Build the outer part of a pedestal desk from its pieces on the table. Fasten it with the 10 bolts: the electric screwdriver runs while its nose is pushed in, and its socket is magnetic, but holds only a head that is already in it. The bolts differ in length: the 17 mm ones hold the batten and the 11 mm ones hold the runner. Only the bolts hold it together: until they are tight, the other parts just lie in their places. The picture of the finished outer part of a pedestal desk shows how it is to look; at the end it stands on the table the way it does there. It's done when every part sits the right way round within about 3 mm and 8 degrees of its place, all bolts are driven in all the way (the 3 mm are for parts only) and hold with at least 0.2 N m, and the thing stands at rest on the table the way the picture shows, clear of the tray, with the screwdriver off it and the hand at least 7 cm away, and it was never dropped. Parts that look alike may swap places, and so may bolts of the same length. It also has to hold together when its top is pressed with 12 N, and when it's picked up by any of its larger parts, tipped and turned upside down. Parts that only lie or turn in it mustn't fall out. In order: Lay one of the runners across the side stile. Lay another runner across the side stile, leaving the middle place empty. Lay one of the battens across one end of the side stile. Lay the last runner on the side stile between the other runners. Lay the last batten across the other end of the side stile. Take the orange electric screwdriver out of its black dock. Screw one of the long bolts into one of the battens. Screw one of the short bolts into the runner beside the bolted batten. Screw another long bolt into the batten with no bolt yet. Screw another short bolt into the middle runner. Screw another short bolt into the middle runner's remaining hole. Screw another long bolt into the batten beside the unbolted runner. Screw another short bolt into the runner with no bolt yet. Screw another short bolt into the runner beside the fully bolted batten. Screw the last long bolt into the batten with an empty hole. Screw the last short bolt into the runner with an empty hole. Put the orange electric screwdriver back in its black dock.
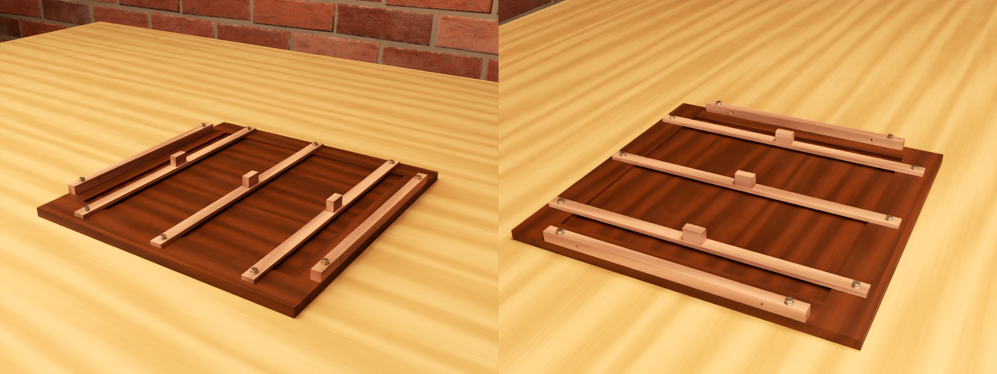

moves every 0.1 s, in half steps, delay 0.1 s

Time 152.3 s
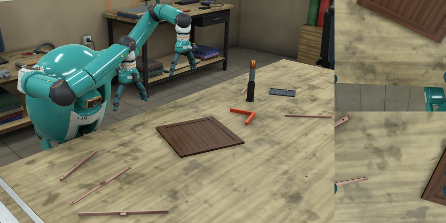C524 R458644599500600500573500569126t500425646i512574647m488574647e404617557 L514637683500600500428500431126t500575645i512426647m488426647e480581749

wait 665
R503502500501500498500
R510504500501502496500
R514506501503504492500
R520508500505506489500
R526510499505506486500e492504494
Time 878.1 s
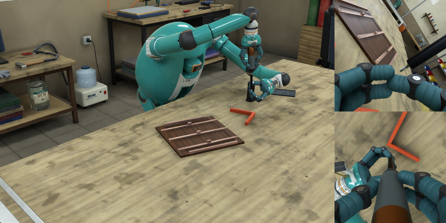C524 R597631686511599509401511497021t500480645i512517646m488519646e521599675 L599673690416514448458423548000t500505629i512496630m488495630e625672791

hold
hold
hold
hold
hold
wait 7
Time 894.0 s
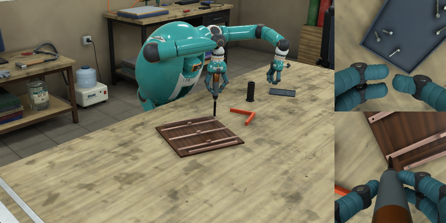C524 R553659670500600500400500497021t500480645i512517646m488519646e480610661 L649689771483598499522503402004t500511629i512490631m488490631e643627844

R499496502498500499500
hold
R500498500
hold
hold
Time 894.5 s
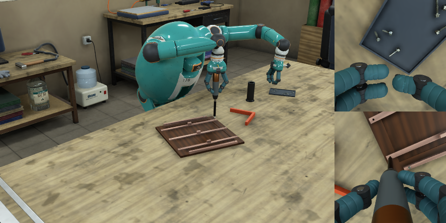C524 R553659670500600500400500497021t500480645i512517646m488519646e479610661 L649688771483598499522503402004t500511629i512490631m488490631e643627844

hold
hold
hold
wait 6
L500502500
L500508500
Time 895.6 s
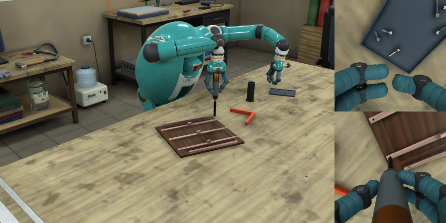C524 R553659670500600500400500497021t500480645i512517646m488519646e479610661 L649688771483598499521503402004t500511629i512490631m488490631e643627844

L500516500500498500500
L503528500
L504538498500496500500
L501536498
L501526498500498500500
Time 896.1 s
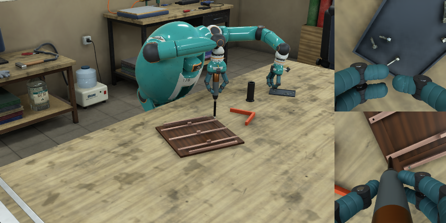C524 R553659670500600500400500497021t500480645i512517646m488519646e479610661 L650695770482598499524503403004t500511629i512490631m488490631e643630843

L500514500
hold
L500500500
hold
hold
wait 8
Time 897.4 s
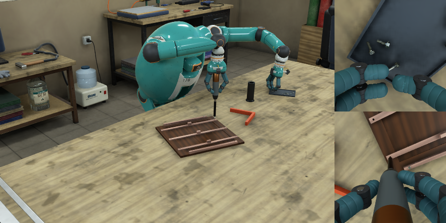C524 R553659670500600500400500497021t500480645i512517646m488519646e479610661 L650698770482598499524503403004t500511629i512490631m488490631e643631843

hold
L500502500
L500506500
L499510502
L500510503
L502510501
L502512501
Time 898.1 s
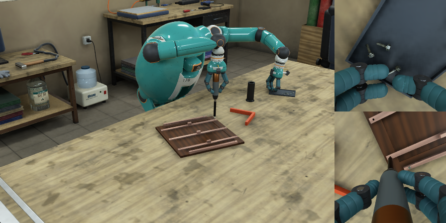C524 R553659670500600500400500497021t500480645i512517646m488519646e479610661 L650700770482598499524503403004t500511629i512490631m488490631e643632843

L500510500
hold
Rm500486495
hold
hold
Lm500500501
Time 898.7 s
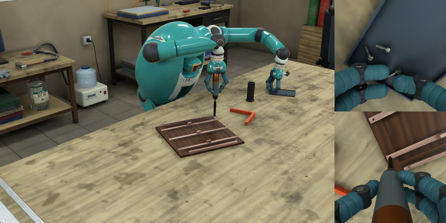C524 R553659670500600500400500497021t500480645i512517646m488519646e479610661 L650701770483598499524503403003t500511629i512491630m488490630e643633843

hold
hold
Li500499502
hold
Lm500500502
Li500498502
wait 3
Lt500495501i500504501m500505501
Li500505500m500505500
Lm500505500
Lt500499499i500501500m500501500
